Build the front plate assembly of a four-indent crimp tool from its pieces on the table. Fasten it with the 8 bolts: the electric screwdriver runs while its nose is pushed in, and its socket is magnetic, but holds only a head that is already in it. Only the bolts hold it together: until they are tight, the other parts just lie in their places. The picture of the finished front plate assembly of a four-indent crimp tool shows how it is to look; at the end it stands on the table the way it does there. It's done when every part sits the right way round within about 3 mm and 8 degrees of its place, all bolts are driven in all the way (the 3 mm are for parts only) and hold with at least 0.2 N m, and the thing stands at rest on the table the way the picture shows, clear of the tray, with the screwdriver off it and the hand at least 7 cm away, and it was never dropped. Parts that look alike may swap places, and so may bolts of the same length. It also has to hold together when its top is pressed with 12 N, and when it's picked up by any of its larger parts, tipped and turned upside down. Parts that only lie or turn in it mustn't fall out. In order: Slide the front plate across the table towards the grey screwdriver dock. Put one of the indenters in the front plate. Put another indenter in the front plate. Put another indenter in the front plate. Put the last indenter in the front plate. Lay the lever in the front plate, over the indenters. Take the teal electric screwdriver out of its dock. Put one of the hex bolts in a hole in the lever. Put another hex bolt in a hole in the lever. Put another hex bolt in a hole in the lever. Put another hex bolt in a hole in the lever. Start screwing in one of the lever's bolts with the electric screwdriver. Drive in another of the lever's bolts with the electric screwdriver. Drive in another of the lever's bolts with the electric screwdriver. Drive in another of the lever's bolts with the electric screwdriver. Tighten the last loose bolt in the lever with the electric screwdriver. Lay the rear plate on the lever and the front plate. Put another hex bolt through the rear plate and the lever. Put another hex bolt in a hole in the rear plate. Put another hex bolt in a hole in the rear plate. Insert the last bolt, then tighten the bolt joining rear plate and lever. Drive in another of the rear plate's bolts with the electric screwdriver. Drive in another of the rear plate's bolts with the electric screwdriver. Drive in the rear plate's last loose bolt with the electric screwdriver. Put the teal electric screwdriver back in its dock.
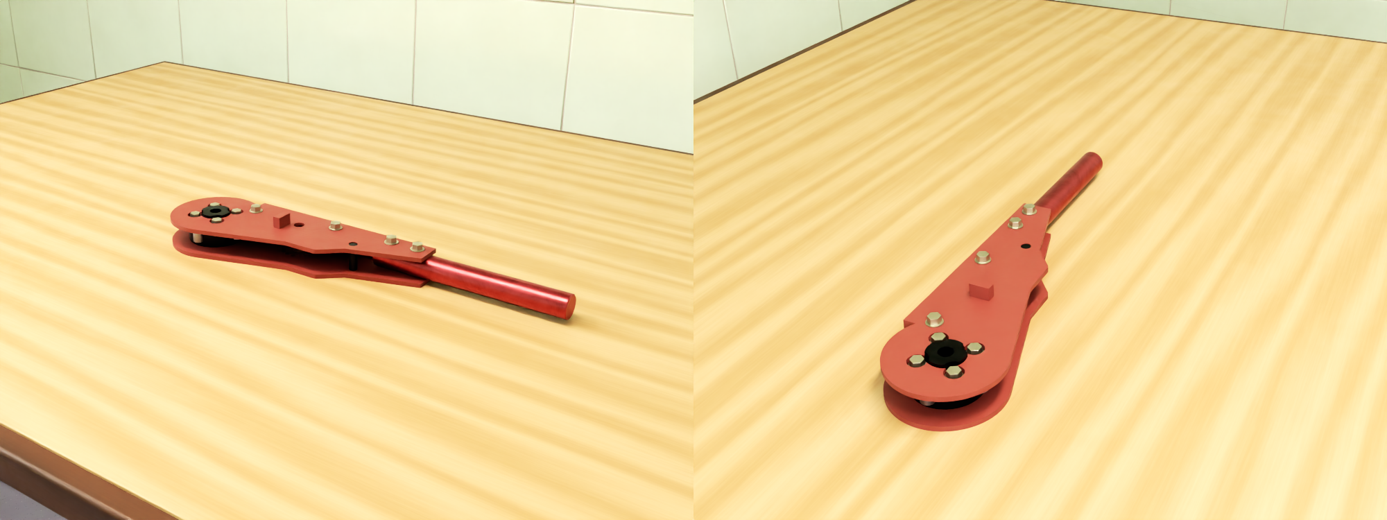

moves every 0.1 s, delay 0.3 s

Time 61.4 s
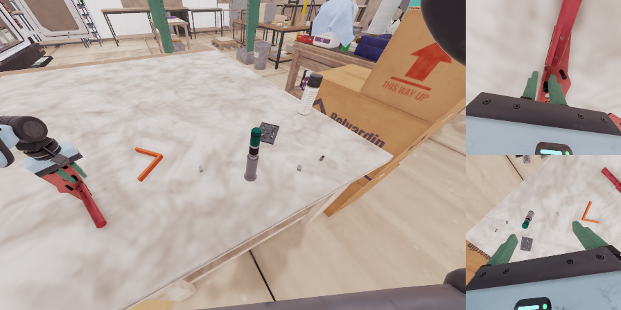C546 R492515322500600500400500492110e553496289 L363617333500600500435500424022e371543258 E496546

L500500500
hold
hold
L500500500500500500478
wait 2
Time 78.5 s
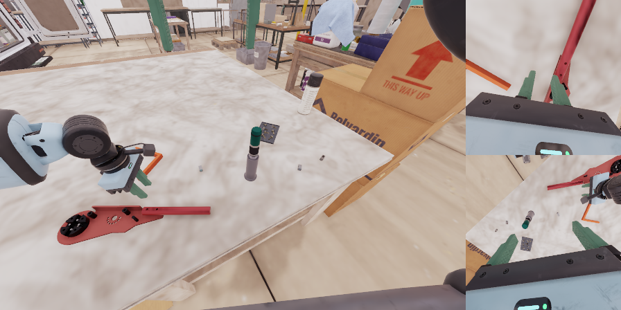C546 R492514322500600500400500492110e553495289 L439604317519598504510503401032e374535263 E496546

L538498534503494483500e516513517
L537499534502495483504
L537495535503495482500
L533502530502495484500
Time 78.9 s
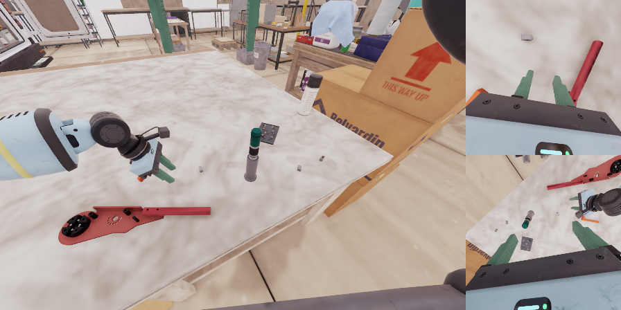C545 R492515322500600500400500492110e553495289 L454604330540591510518503402040e379539268 E496546

L525508524502496488500
L516515515501497492500
L508518507501499495500e505512504
L503516502501500498505
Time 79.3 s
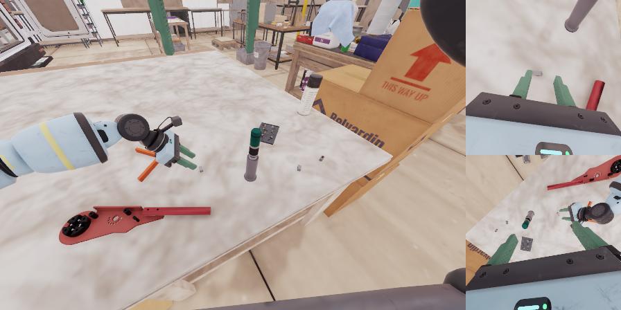C546 R492516322500600500400500492110e553496289 L468605344559579516525500403044e387548276 E496546

L500509499
hold
L499501500500500500497
hold
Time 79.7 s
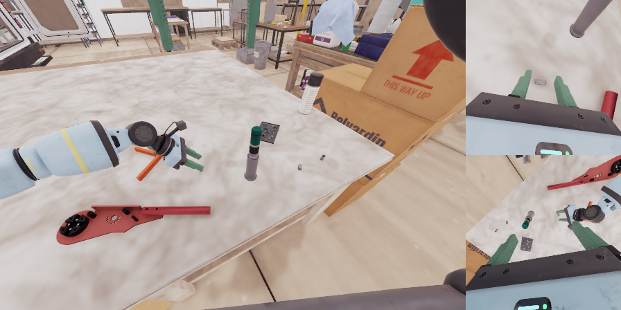C546 R493514321500600500400500492110e553495289 L472610346563575517527499404049e390552278 E496546

L500500500
hold
hold
hold
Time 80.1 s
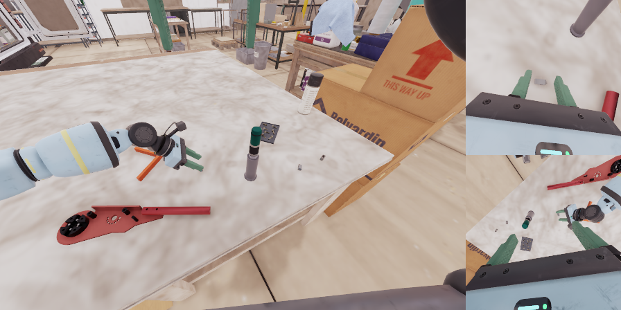C546 R492514321500600500400500492110e553495289 L472610346563575517527500404046e390552277 E496546

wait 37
L500503500500497500500
L500509501500493501500
L500512501500493501500
L501511500500496500500
L501511500500498500500
L500511500
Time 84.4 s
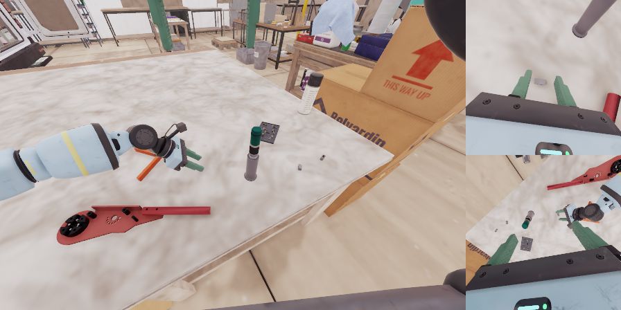C546 R492514321500600500400500492110e553495289 L472612346562576520531500405046e389552277 E496546

L500508500
L500504500
hold
hold
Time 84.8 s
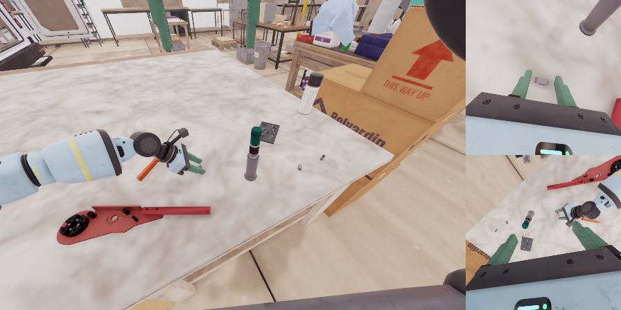C546 R492514321500600500400500492110e553495289 L472617346561576523535500406046e390554277 E496546

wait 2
L499500500500500500497
hold
L500500500500500500497
L500500500500500500497
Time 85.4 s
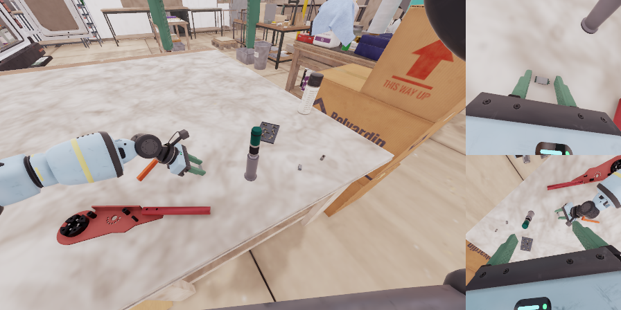C546 R492514321500600500400500492110e553495289 L472618346561576523535500406046e390555277 E496546

hold
L500500500500500500497
hold
L500500500500500500497
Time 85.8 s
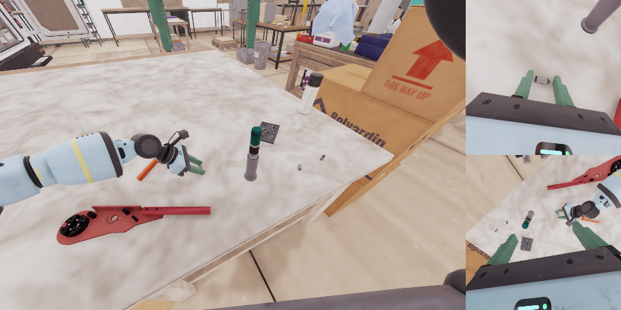C546 R492514321500600500400500492110e553495289 L472618346561576523535500406040e390555277 E496546

hold
L500500500500500500497
hold
L500500500500500500497
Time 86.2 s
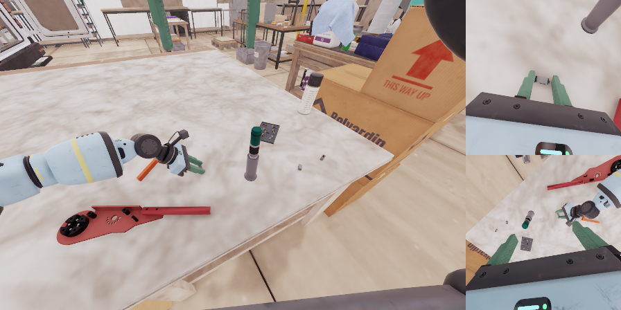C546 R492514321500600500400500492110e553495289 L472618346561576523535500406034e390555277 E496546

hold
L500500500500500500497
hold
hold
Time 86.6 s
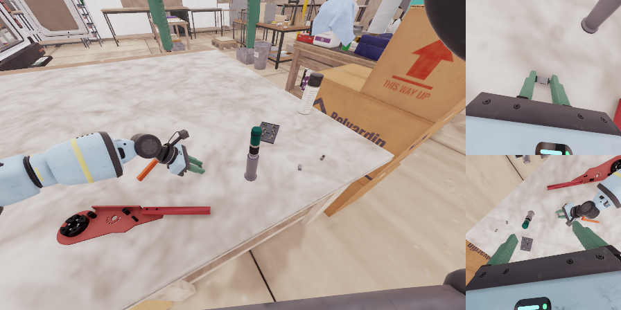C546 R492514321500600500400500492110e553495289 L472618346561576523535500406029e390555277 E496546

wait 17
L501496500501502502500
L501493500503504505500
L501494500508509510500
L501497499512514516500
L500499499513518521500
L500500499513520523500e515477511
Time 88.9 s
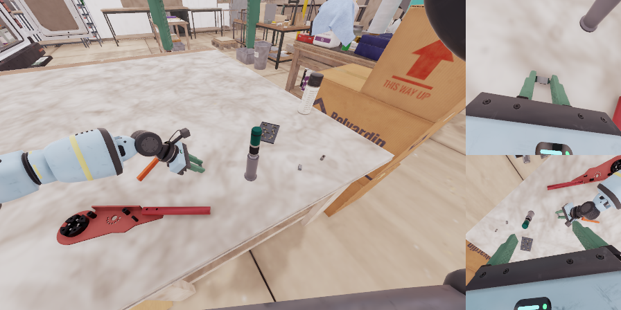C546 R492514321500600500400500492110e553495289 L472616347558578523531505405029e390553278 E496546

L500500498512521524500
L499499499511522524500
L499501499509523524500
L500501499507523524500
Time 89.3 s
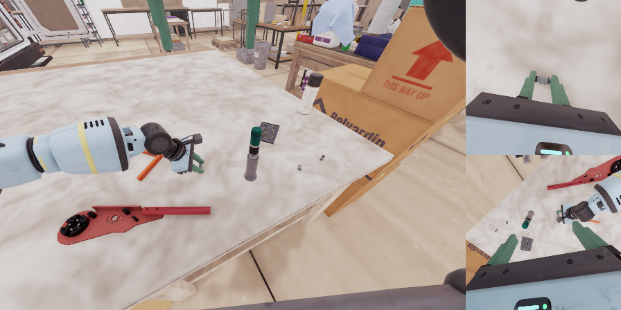C546 R492515322500600500400500492110e553495289 L472616346536589527494531405029e397544283 E496546

L501501499505523525500e528483512
L501501500504523525500
L500501500501523524500
L500502499499523524500
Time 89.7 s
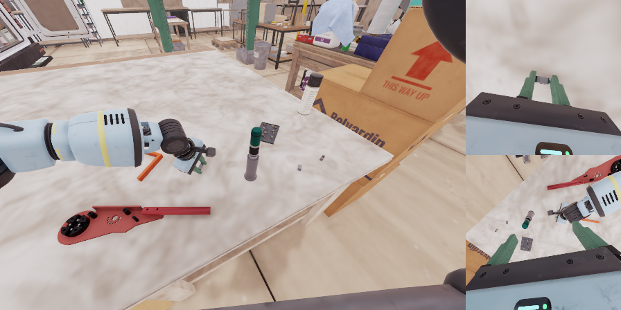C546 R492515322500600500400500492110e553495289 L472617346515595529456532416029e403539287 E496546

L500500500499520521500
L500500500498515516500e522493505
L500503500498509510500
L501507500499504505500
